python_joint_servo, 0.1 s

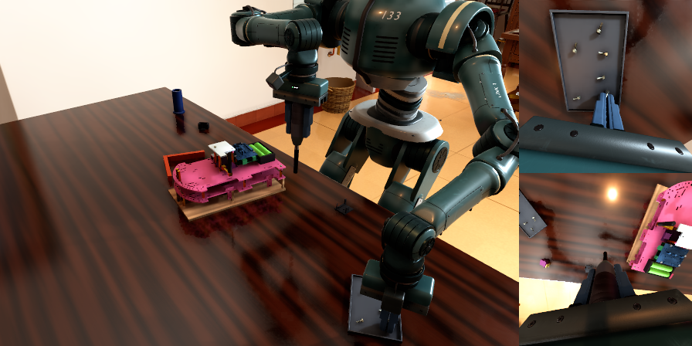R joints 91 1 -83 80 -91 97 59, 435 77 244, 0 0 -100, 34 -94 0, 31. L joints 54 45 -56 53 -114 80 -152, 537 441 15, 0 0 -100, -43 90 0, 2. Torso joints 393. Base. Camera 1031 685 634, -53 -67 -51, -78 62 0
right.servo_j([1.583, 0.011, -1.443, 1.397, -1.585, 1.694, 1.035])
right.gripper.move(0.031)
left.servo_j([0.941, 0.787, -0.983, 0.929, -1.981, 1.402, -2.648])
left.gripper.move(0.002)
torso.move(0.393)
base.move(0.000, 0.000, 0.000)

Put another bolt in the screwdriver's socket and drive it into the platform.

right.servo_j([1.585, 0.012, -1.442, 1.399, -1.584, 1.695, 1.037])
right.gripper.move(0.000)
left.servo_j([0.952, 0.813, -0.977, 0.982, -1.973, 1.433, -2.622])
left.gripper.move(0.000)
